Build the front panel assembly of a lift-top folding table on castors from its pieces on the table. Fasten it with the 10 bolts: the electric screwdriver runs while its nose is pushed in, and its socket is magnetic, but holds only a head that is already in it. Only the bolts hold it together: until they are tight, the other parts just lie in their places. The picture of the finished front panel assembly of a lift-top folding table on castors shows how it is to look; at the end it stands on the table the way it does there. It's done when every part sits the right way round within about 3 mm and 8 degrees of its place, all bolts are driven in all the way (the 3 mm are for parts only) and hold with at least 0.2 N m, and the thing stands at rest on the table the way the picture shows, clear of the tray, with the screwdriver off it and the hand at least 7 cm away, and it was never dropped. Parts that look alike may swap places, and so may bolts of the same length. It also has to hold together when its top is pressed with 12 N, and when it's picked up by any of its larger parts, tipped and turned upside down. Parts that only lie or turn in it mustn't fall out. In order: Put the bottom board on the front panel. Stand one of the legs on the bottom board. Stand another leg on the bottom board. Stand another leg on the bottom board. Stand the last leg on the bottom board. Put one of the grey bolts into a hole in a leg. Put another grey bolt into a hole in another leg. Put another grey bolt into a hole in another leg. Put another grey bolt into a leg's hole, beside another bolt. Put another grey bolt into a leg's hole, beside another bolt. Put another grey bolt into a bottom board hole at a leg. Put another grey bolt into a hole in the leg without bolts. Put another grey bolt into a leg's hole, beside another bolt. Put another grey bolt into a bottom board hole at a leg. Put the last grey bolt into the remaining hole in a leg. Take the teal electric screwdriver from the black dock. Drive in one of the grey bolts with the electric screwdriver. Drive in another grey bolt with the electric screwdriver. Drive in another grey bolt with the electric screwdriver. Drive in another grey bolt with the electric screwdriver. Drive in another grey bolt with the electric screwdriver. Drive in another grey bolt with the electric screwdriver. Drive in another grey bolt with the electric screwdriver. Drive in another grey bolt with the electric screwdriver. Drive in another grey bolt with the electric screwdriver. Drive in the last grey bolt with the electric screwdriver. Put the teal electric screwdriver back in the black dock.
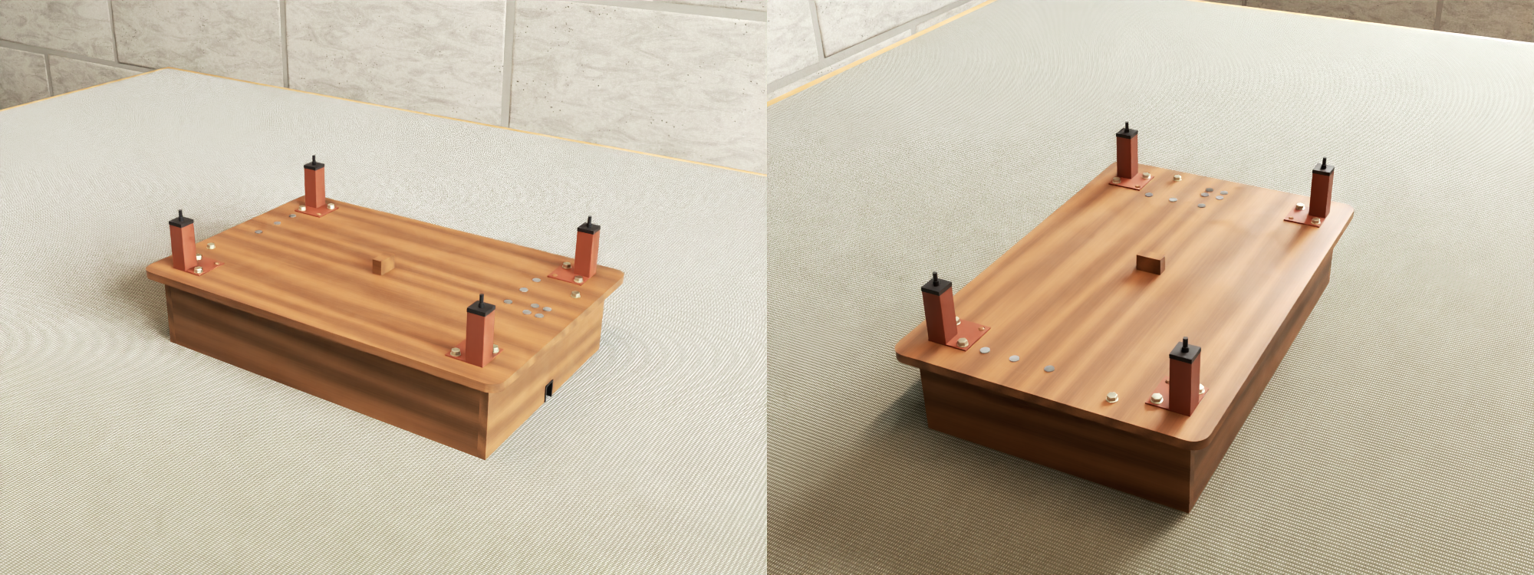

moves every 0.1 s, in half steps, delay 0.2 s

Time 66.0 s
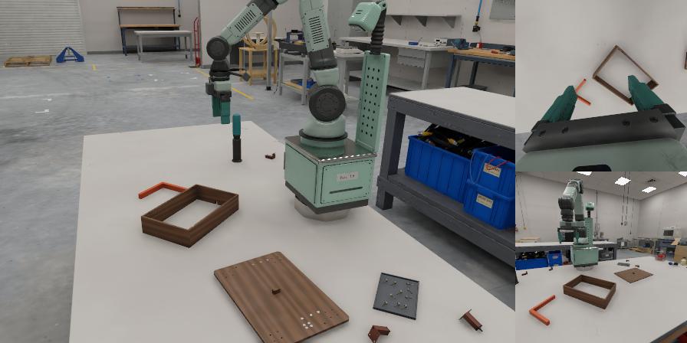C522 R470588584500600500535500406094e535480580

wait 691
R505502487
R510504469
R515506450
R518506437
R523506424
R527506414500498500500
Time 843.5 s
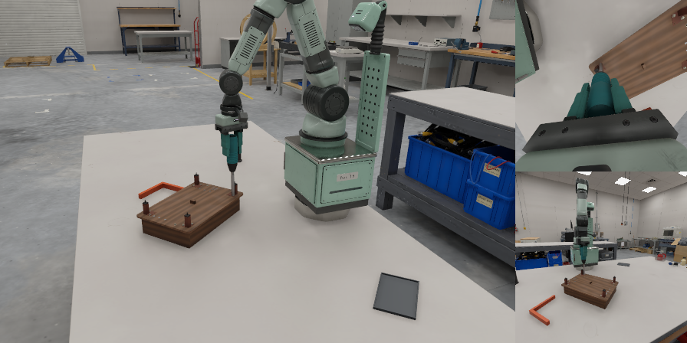C522 R480611563500600500421500439036e524484568

hold
hold
hold
hold
hold
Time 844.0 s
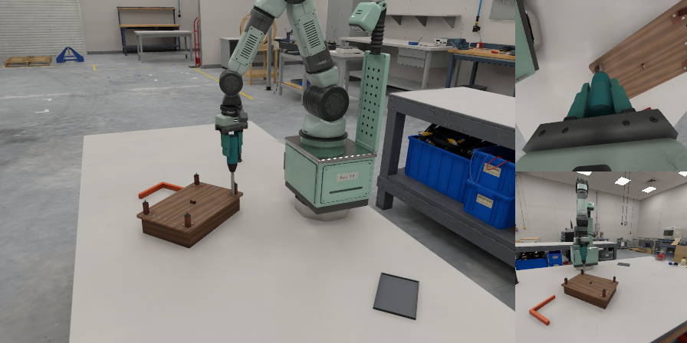C522 R480611563500600500421500439036e524484568

hold
hold
hold
hold
hold
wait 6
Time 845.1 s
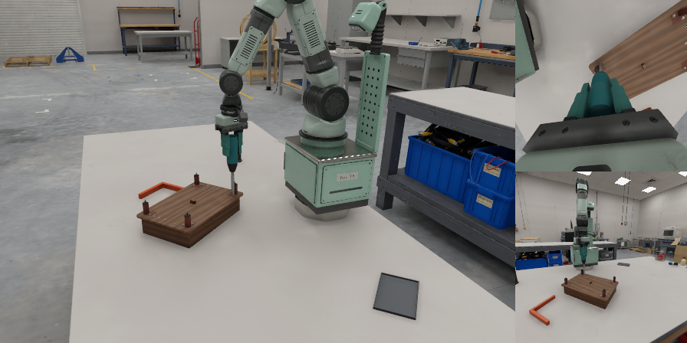C522 R480611563500600500421500439036e524484568

hold
hold
hold
hold
hold
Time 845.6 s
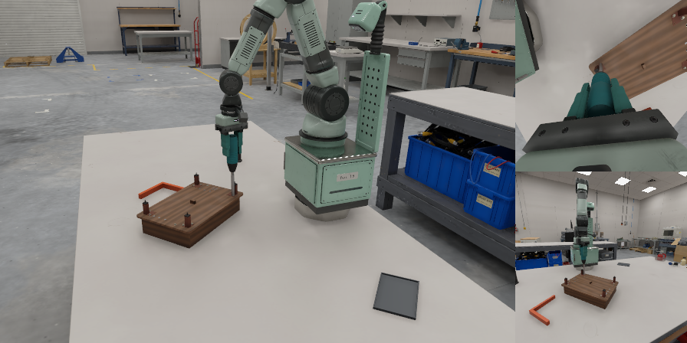C522 R480611563500600500421500439036e524484568

hold
hold
hold
hold
hold
hold
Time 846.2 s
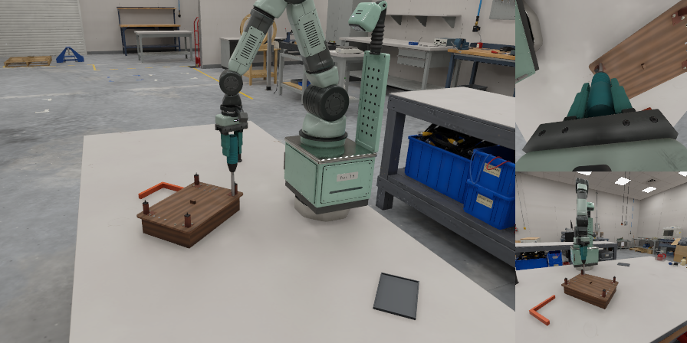C522 R480611563500600500421500439036e524484568

hold
hold
hold
hold
hold
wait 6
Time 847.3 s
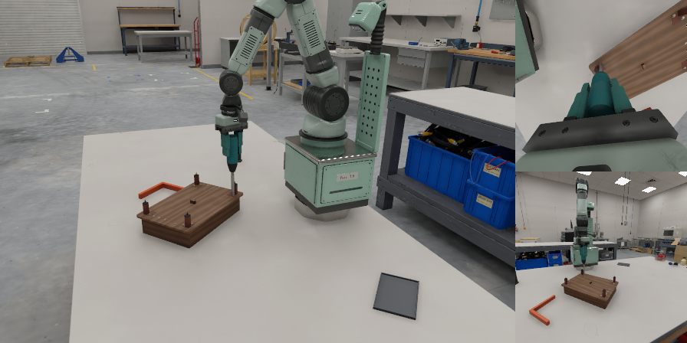C522 R480611563500600500421500439036e524484568

hold
hold
hold
hold
hold
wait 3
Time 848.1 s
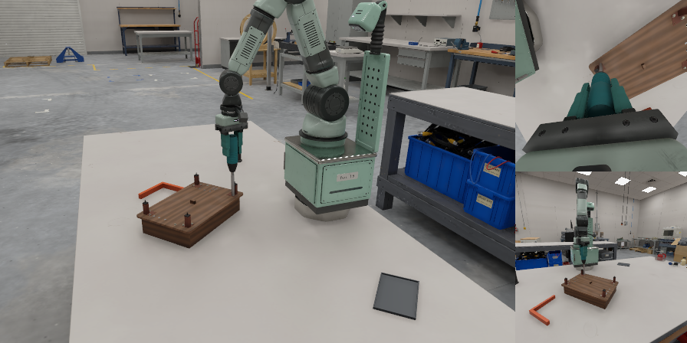C522 R480611563500600500421500439036e524484568

hold
hold
hold
hold
hold
hold
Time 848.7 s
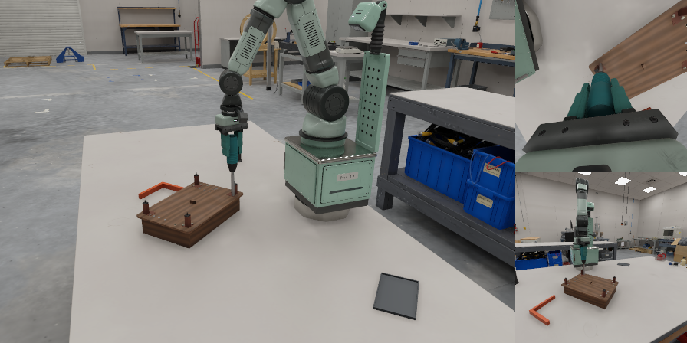C522 R480611563500600500421500439036e524484568

hold
hold
hold
hold
hold
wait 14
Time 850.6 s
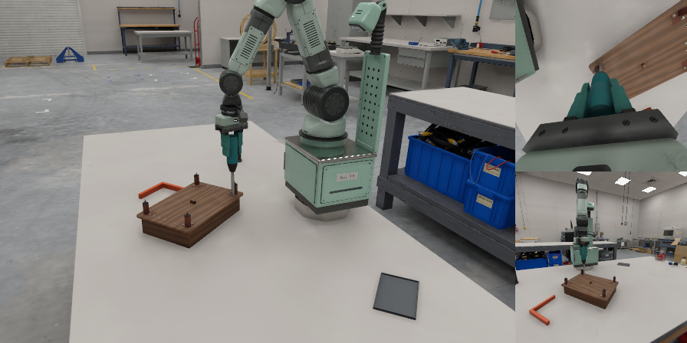C522 R480611563500600500421500439036e524484568

hold
hold
hold
hold
hold
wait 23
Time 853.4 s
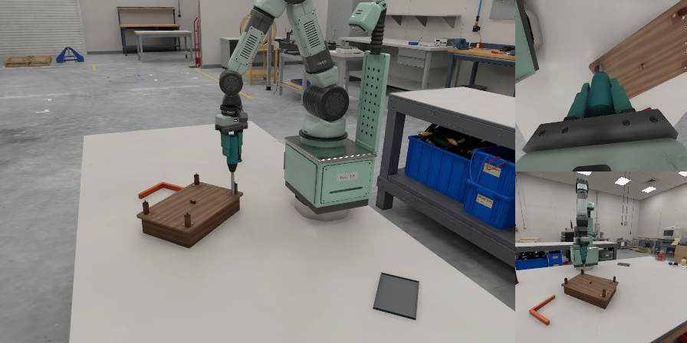C522 R480611563500600500421500439036e524484568

hold
hold
hold
hold
hold
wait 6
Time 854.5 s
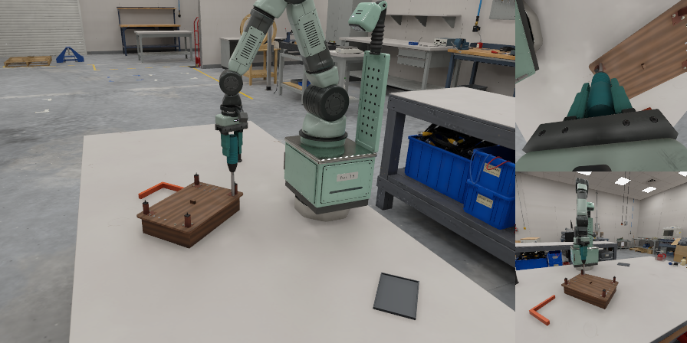C522 R480611563500600500421500439036e524484568

hold
hold
hold
hold
hold
hold
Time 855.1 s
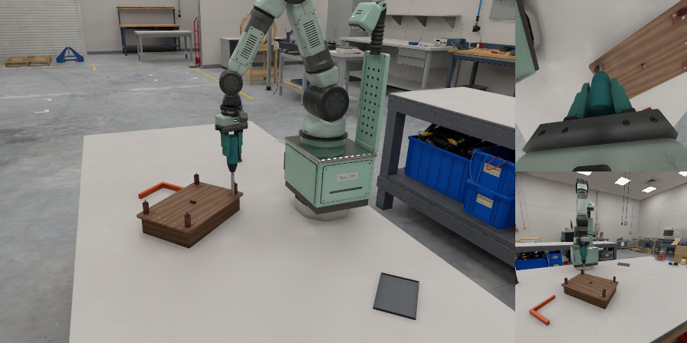C522 R480611563500600500421500439036e524484568

hold
hold
hold
hold
hold
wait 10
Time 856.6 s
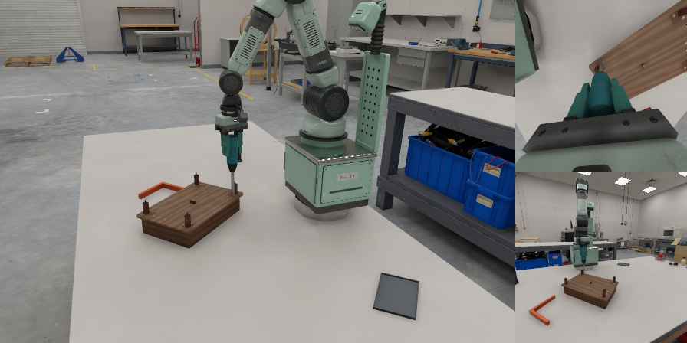C522 R480611563500600500421500439036e524484568

hold
hold
hold
hold
hold
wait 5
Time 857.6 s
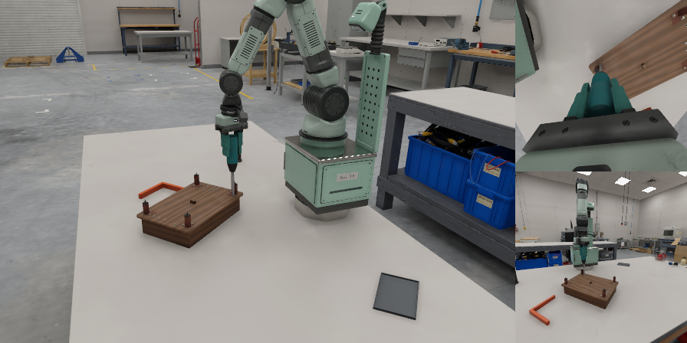C522 R480611563500600500421500439036e524484568

hold
hold
hold
hold
hold
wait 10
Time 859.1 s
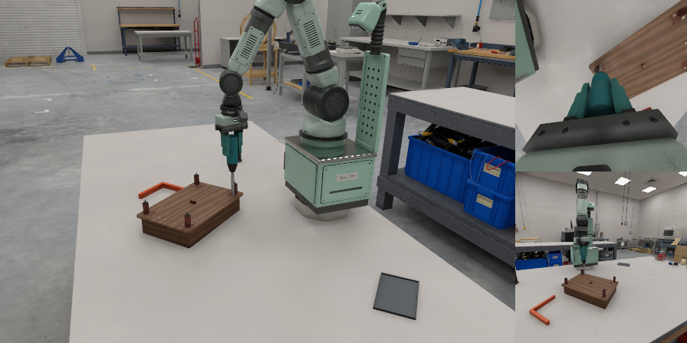C522 R480611563500600500421500439036e524484568

hold
hold
hold
hold
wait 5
R500502500
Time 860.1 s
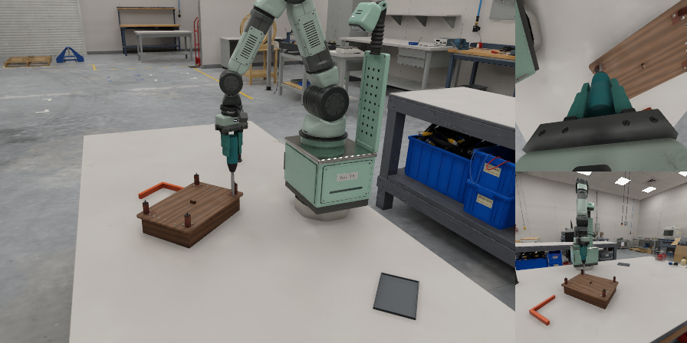C522 R480611563500600500421500439036e524484568

R494500501500500496500
R486498502499500487500
R472502506497500477500
R460504509495500469500
R456508509494500467500
R458510508495500469500
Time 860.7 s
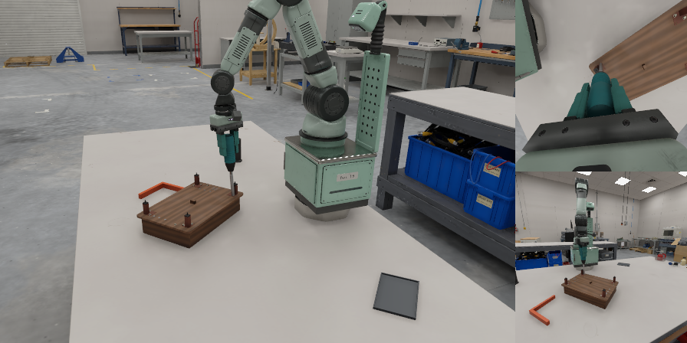C522 R475611564513599498421509439036e514489568

R459512507496500471500
R466506506497500477500
R476488506500504496500
R491466504504506514500
R513458505504510524500
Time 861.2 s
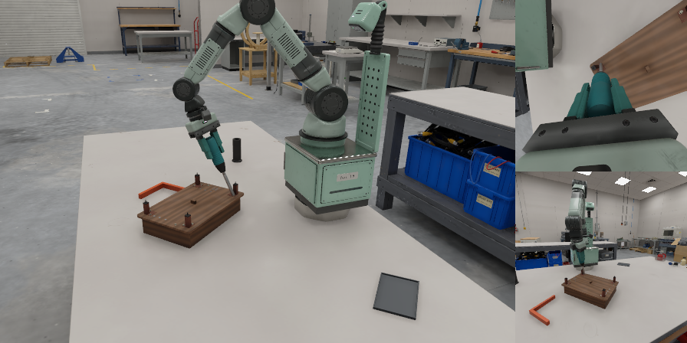C522 R465613566539592493426527439036e499499569

R528464509506514528500
R536468508507516530500
R537472505508516527500
R537476504509514525500
R533480505510512522500
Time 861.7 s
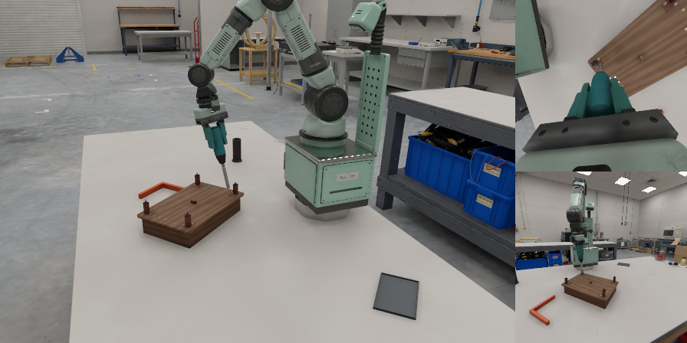C522 R471604568514599495414510449036e521486571

R527490508506510515500
R518500507
R509502505501502502500
hold
hold
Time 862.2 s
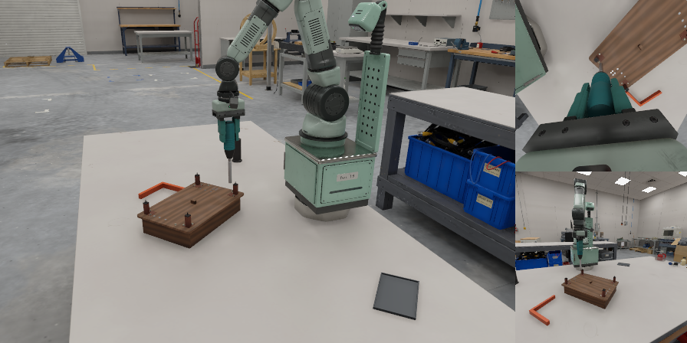C522 R478602569500600500410500457036e532482572

hold
hold
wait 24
R503500501
R505504502
R508506503
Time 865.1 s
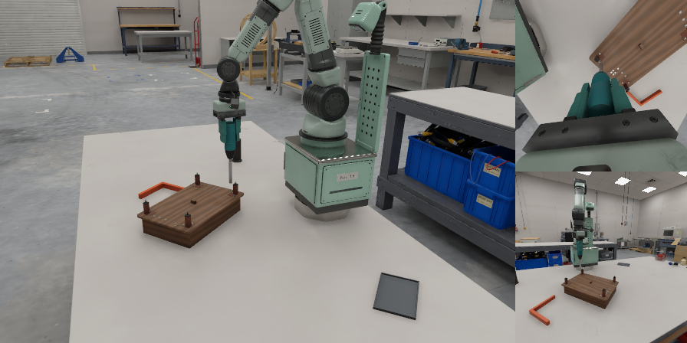C522 R478602569500600500410500457036e532482572

R508506503
R508506503
R509506500
R509506500
R508506503
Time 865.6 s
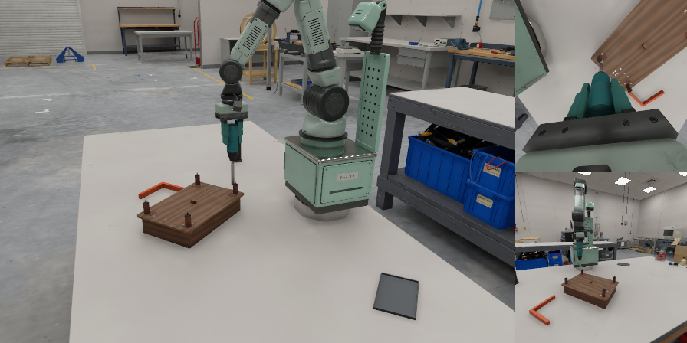C522 R480604570500600500410500457036e531482572

R506504504
R505506502
R504508500
R502510499
R500508500
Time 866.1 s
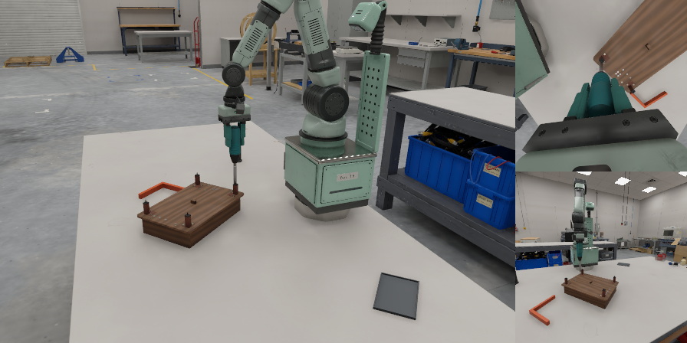C522 R482607570500600500410500457036e530482572

R500508500
R500510500
R500510500
R500508500
R500506500
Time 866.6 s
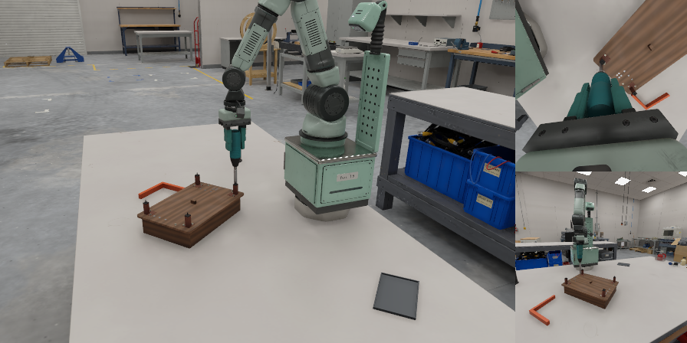C522 R482610570500600500410500457036e527483571

R497502499
R495498498
R495498498
R496498500
R496498500
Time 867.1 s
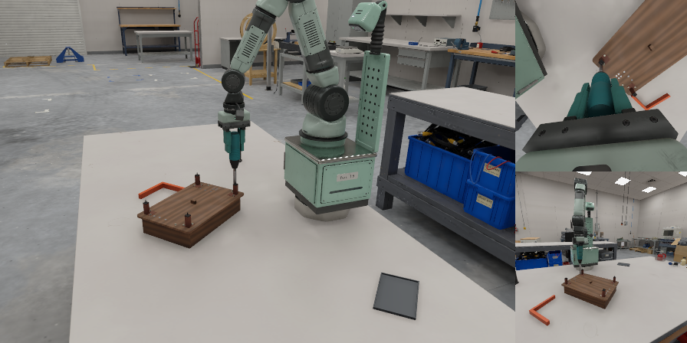C522 R481611570500600500410500457036e526484571

hold
R497498499
R497498499
R497498499
hold
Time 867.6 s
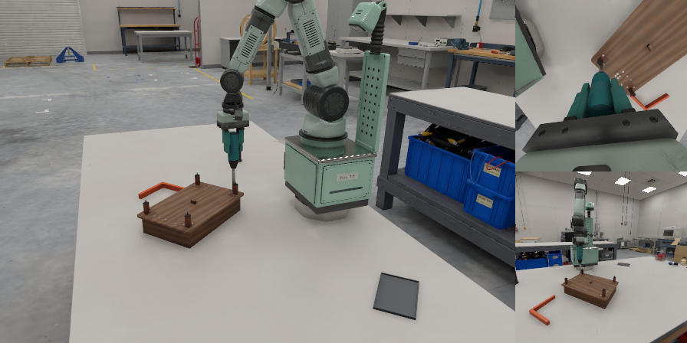C522 R480611570500600500410500457036e525484570

R502496499
R504496500
R503494501
R501488502
R500486500
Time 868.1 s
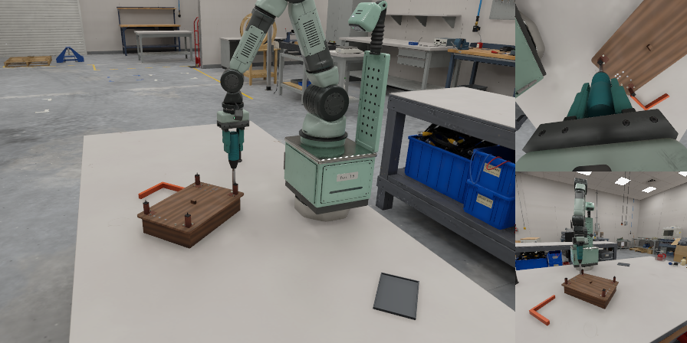C522 R481610570500600500410500457036e526484571

R500486500
R500488500
R500486500
R500486500
R497488499
